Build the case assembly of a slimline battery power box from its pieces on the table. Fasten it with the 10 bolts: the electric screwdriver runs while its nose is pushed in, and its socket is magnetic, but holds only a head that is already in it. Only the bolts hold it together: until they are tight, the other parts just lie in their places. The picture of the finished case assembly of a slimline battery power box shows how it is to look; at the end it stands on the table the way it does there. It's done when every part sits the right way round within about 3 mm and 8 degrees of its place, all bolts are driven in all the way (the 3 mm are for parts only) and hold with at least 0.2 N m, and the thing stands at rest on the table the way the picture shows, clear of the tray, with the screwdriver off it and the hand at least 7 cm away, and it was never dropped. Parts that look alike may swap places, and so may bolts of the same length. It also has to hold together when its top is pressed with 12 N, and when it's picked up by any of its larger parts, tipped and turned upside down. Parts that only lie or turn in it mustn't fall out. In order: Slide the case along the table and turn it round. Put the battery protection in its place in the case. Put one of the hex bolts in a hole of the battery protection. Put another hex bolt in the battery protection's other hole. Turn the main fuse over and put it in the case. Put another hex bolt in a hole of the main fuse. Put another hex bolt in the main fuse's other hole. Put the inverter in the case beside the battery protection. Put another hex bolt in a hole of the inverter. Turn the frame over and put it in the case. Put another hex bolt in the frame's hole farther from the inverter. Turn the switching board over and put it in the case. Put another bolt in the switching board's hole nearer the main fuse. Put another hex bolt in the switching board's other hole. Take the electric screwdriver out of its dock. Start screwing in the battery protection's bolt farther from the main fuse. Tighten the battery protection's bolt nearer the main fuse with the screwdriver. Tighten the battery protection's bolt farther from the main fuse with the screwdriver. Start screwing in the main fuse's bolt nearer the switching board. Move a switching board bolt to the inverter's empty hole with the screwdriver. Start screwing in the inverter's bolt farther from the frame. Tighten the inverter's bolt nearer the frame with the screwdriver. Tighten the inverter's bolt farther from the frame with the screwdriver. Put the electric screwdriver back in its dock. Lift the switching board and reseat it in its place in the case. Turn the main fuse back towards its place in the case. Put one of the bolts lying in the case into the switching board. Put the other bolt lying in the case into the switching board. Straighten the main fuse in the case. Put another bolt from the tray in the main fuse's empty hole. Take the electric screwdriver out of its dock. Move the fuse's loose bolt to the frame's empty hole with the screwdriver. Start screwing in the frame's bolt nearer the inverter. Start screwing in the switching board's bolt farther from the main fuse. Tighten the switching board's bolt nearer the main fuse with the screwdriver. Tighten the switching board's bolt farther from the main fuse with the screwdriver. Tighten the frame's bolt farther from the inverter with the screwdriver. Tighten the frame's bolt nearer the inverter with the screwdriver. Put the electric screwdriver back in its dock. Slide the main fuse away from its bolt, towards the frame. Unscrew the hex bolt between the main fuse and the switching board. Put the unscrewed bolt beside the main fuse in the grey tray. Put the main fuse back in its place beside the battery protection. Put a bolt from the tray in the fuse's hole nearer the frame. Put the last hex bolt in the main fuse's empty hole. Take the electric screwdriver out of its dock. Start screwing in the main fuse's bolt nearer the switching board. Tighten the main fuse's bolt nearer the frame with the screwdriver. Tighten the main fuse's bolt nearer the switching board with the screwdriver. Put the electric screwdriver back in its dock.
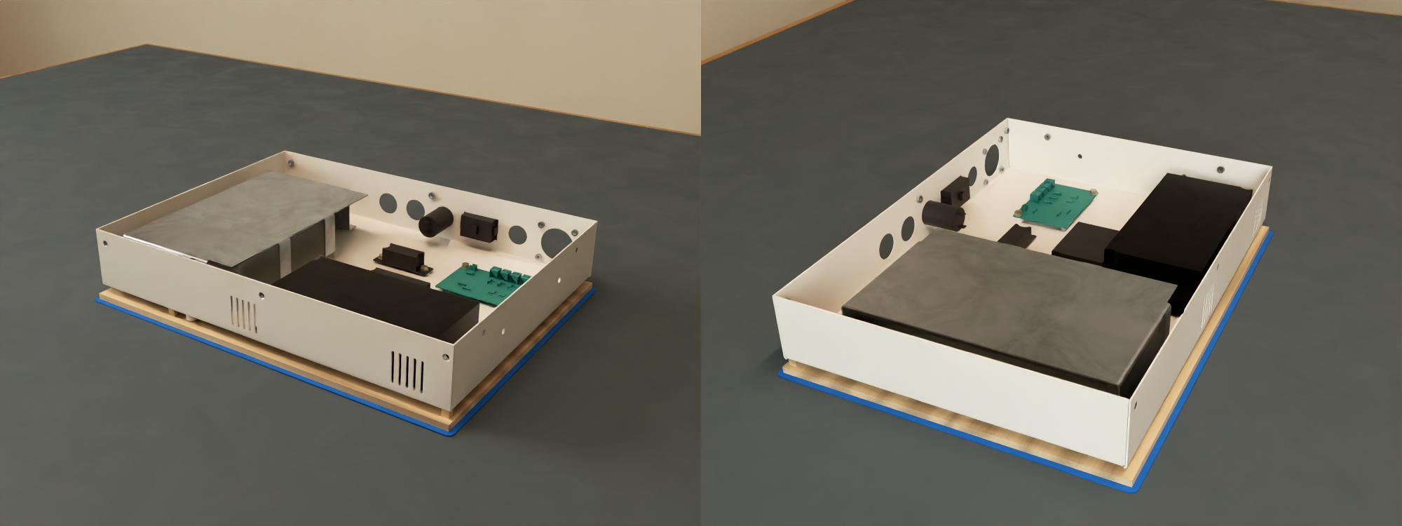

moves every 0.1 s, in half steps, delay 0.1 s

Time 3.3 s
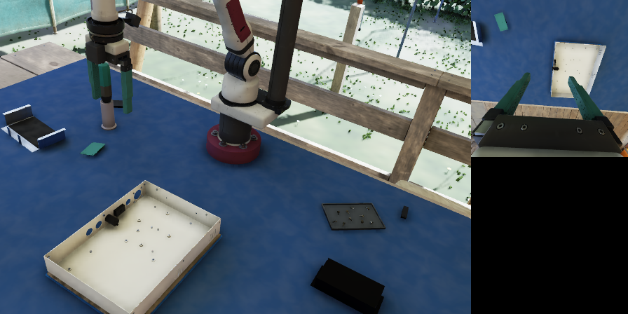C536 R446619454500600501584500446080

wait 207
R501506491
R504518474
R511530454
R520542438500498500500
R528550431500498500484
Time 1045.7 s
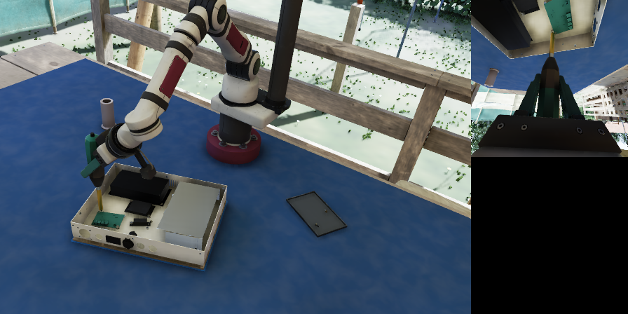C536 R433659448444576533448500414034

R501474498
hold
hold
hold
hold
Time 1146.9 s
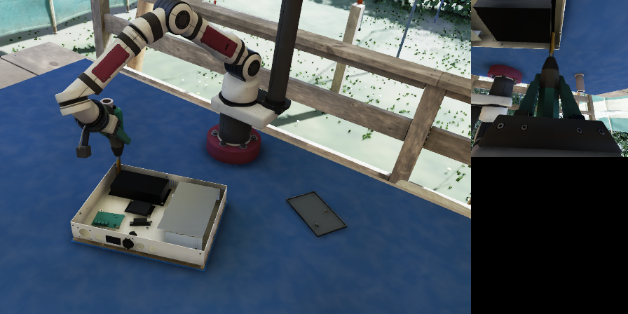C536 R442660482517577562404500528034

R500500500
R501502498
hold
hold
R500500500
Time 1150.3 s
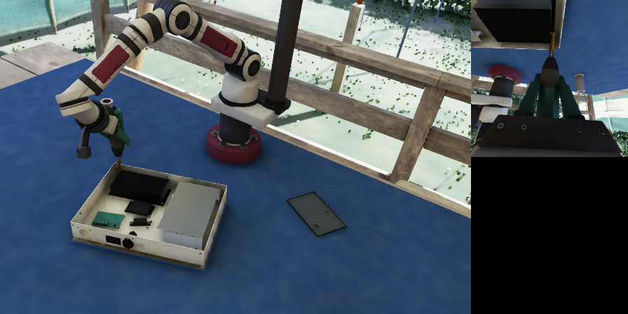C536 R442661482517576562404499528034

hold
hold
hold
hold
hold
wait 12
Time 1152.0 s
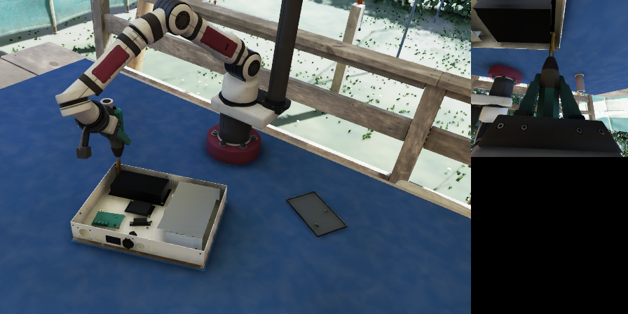C536 R442661482517576562404499528034

hold
hold
hold
hold
hold
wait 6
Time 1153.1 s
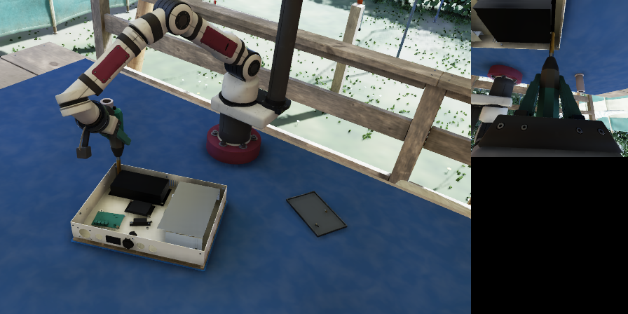C536 R442661482517576562404499528034

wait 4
R500498500
R500496500
hold
R499496502
R499498502
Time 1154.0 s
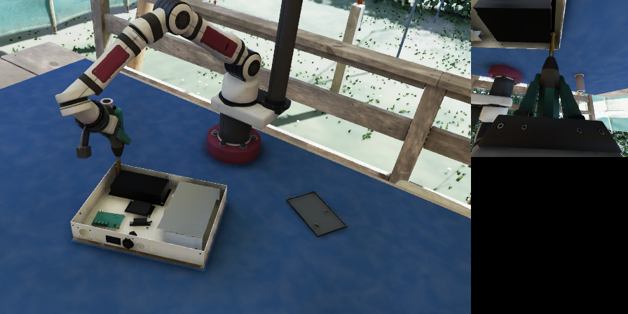C536 R442660482517576562404499528034

R500502500
hold
hold
R500500500
hold
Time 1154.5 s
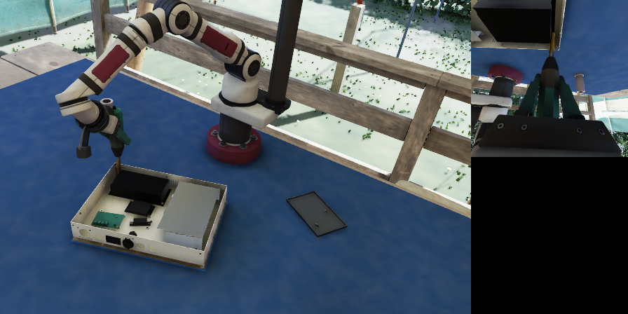C536 R442661482517577562404500528034

hold
hold
hold
hold
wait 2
R499504502
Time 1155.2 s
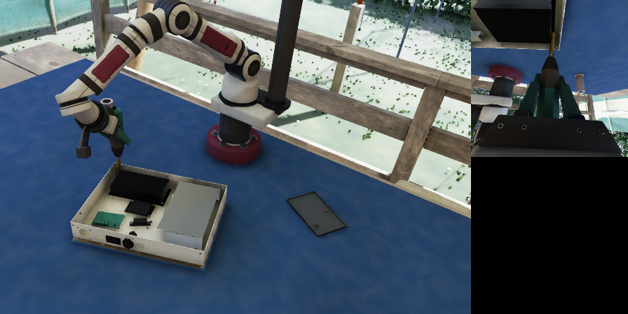C536 R442661482517577562404500528034

R499508502
R502510501
R502508501
hold
R499506502
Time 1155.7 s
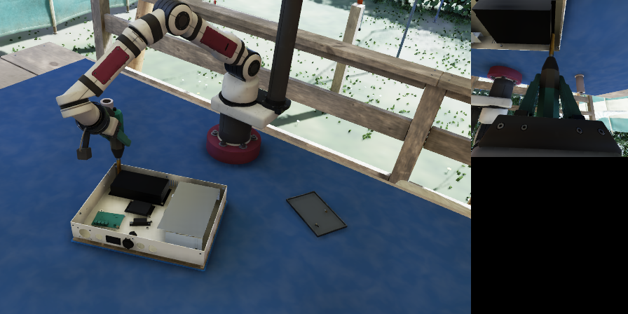C536 R442662482517577562404499528034

R500506503
hold
hold
hold
R500506503503500500500
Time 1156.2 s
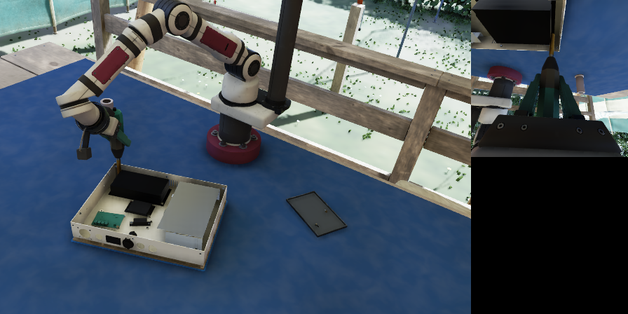C536 R442662482517577562404500528034

R500504503
R499498502
R499492502
R499494502
hold
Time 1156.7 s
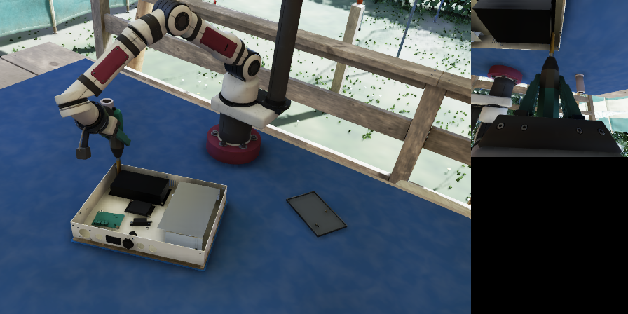C536 R442661482518576562404500528034

hold
hold
hold
hold
hold
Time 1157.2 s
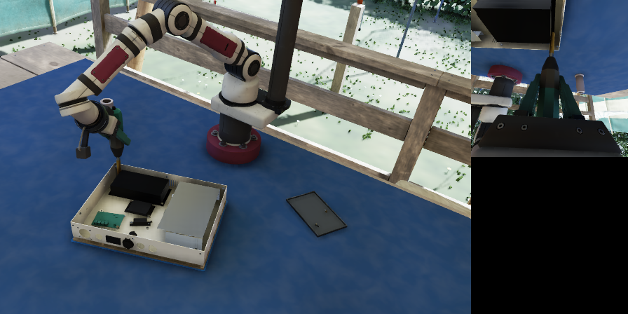C536 R442661482518576562404500528034

hold
hold
hold
hold
hold
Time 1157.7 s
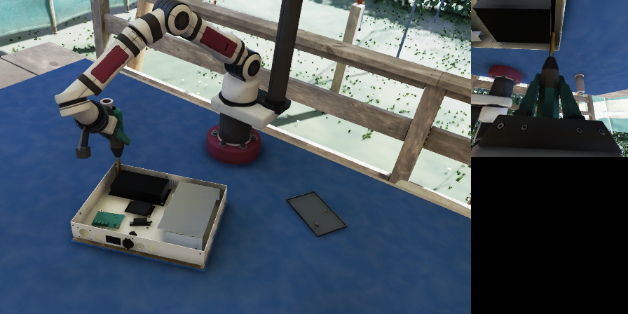C536 R442661482518576562404500528034

hold
hold
hold
hold
hold
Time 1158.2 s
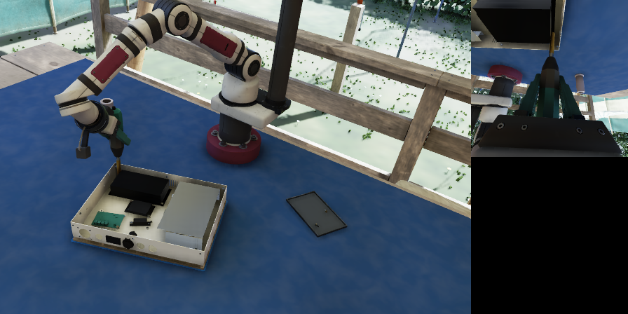C536 R442661482518576562404500528034

hold
hold
hold
hold
hold
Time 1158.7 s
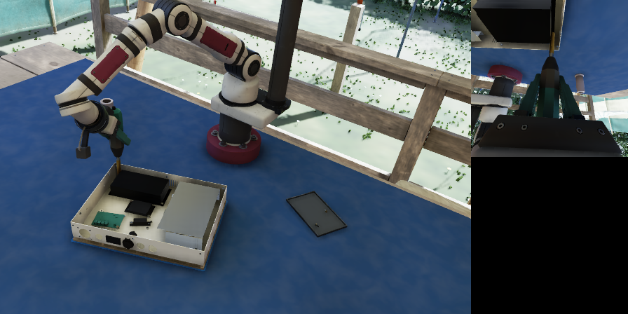C536 R442661482518576562404500528034

hold
hold
hold
hold
hold
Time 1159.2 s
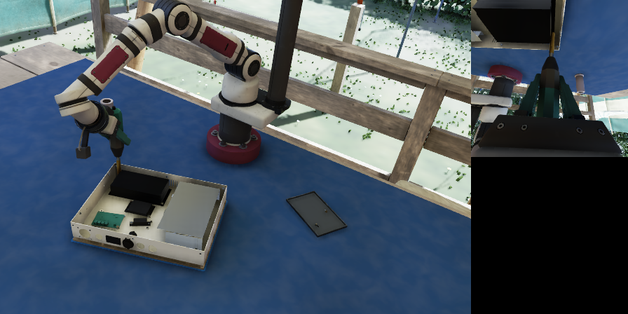C536 R442661482518576562404500528034

hold
hold
hold
hold
hold
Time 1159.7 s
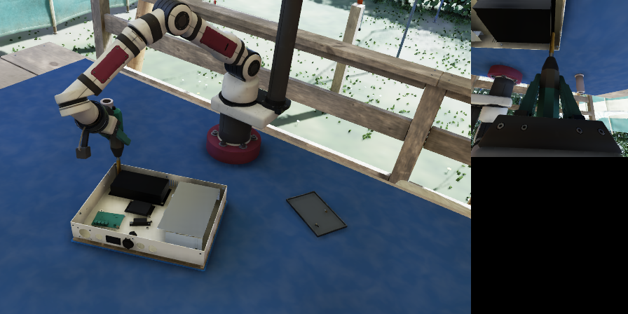C536 R442661482518576562404500528034

hold
hold
hold
hold
hold
hold
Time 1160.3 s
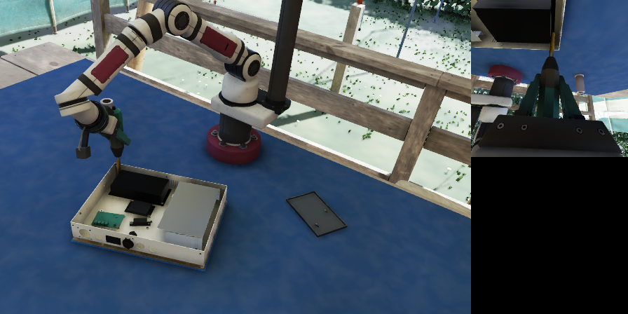C536 R442661482518576562404500528034

hold
hold
hold
hold
hold
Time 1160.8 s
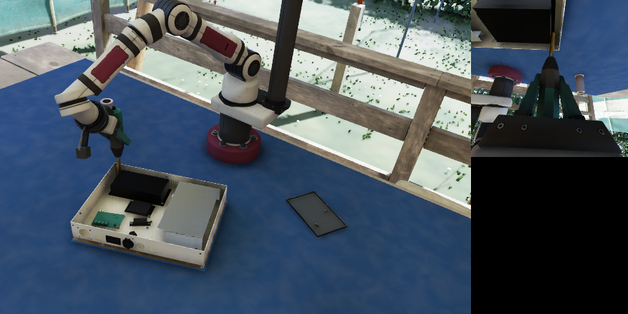C536 R442661482518576562404500528034

hold
hold
hold
hold
hold
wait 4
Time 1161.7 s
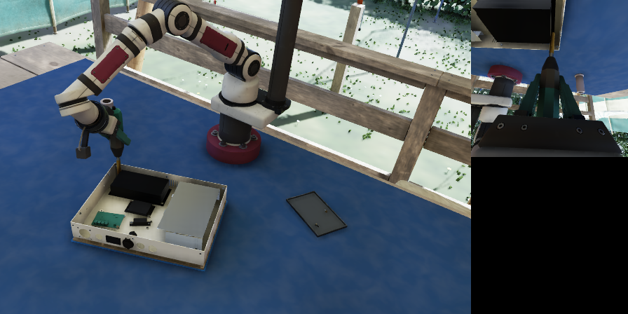C536 R442661482518576562404500528034

hold
hold
hold
hold
hold
hold
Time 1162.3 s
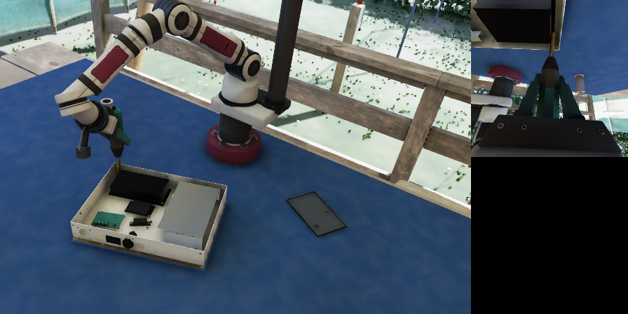C536 R442661482518576562404500528034

hold
hold
hold
hold
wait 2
R500492500
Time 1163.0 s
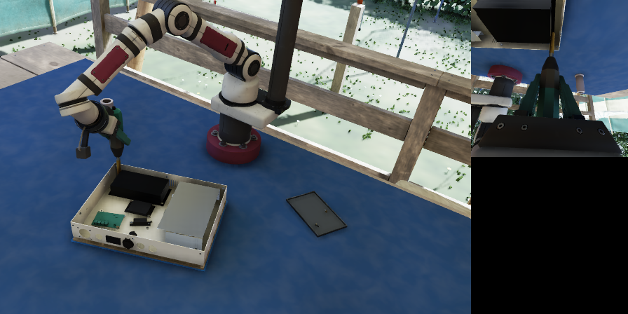C536 R442661482518576562404500528034

R502480501
R502468501
R500462500
R500460497
R502464494500496500500
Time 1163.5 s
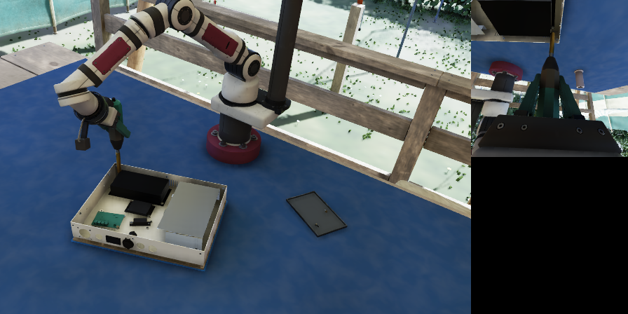C536 R442654482517576562404499528034

R511472488500488500500
R519482481502480501500
R527490473503472500500
R532494469501466498500
R534494467500464500500
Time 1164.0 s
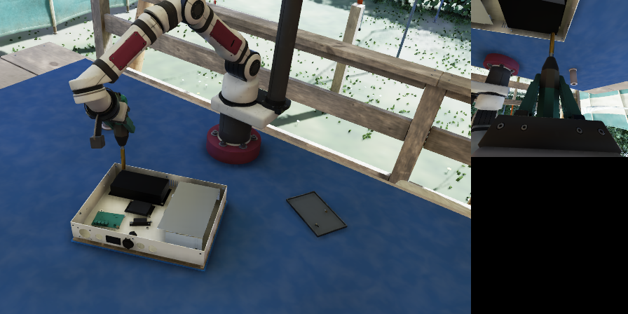C536 R447649477506576565400499510034

R535494466500464500500
R536498467500464500500
R538500468500464500500
R538500468500464500500
R540498469501464498500
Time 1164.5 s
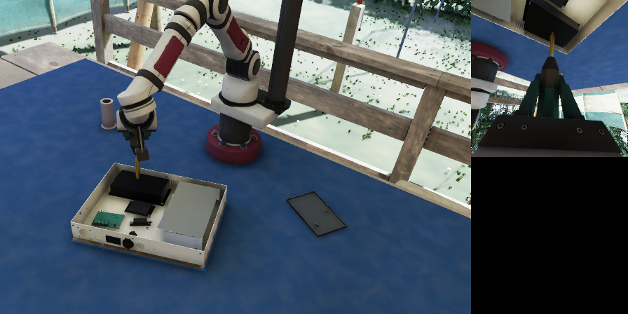C536 R456649468482575564403498475034

R541498471500464497500
R542498473500464497500
R540498475500468497500
R535500479500472500500
R528506486500478500500
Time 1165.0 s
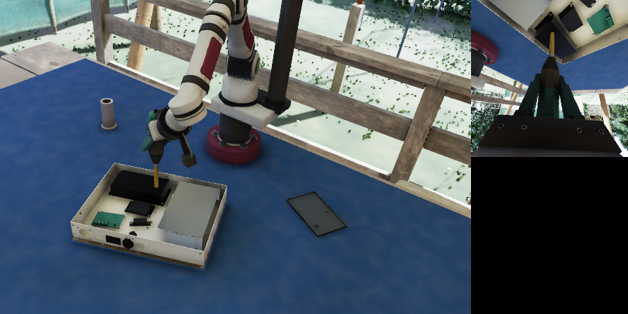C536 R467649460463575555417499445034

R516516492500486497500
R508518496500494497500
R504512498
R501504498
hold
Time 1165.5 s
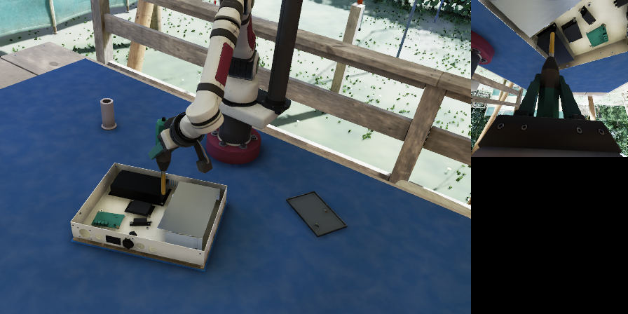C536 R471652459459575551422500437034

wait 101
R500500500
R500504500
R500506500
R500506500
R500512500497502500500
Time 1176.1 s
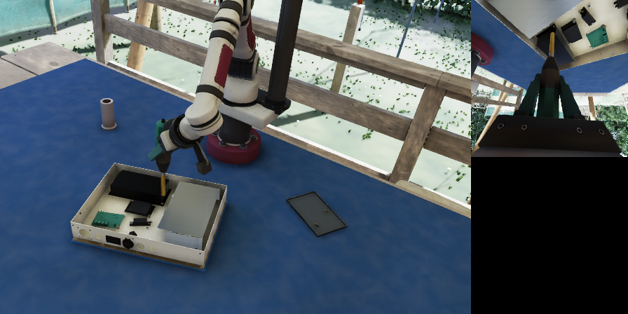C536 R470653459459575551422500437034

R497520500
R497524500500500500500
R500520500
R501512498
hold
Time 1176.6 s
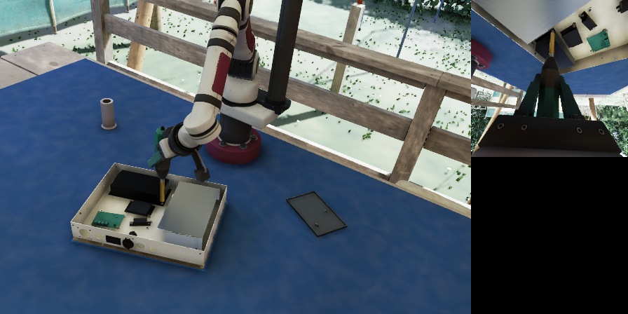C536 R470659459459576551422499438034

hold
R500498500
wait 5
R499498502
hold
R499500502
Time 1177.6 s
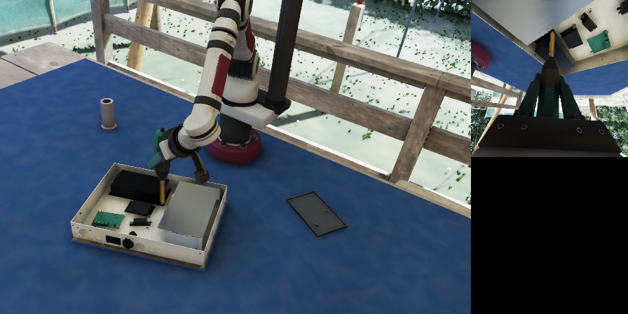C536 R470659459459576551422499438034

R500504500
R500510500
R499508502
hold
R500502500
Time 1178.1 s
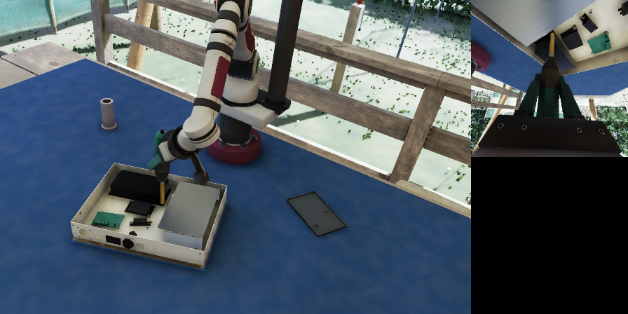C536 R470661459459576551422499438034

R500498500
hold
hold
R500498500
hold
hold
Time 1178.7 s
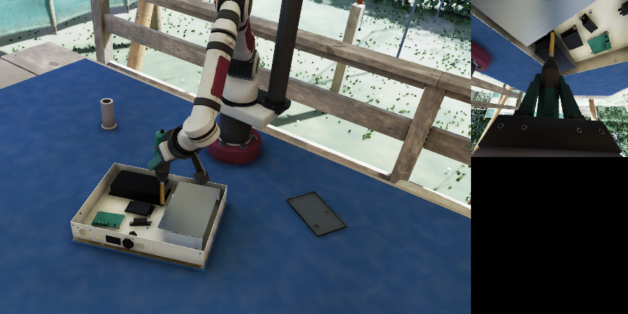C536 R470661459459576551422499438034

hold
hold
hold
hold
R500500500
R500502500
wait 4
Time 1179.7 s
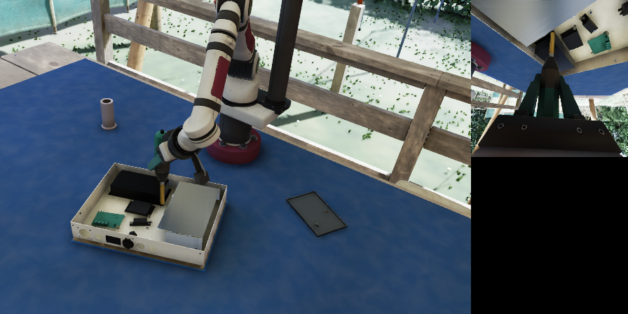C536 R470661459459576551422499438034

hold
hold
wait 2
R499506502
R499508502
R499510502
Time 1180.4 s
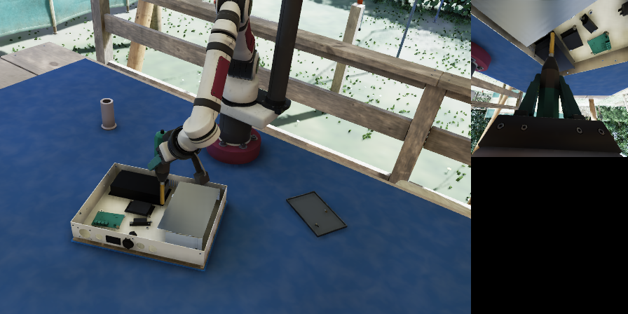C536 R470661459459576551422499438034

R499510502
hold
R499508502
hold
hold
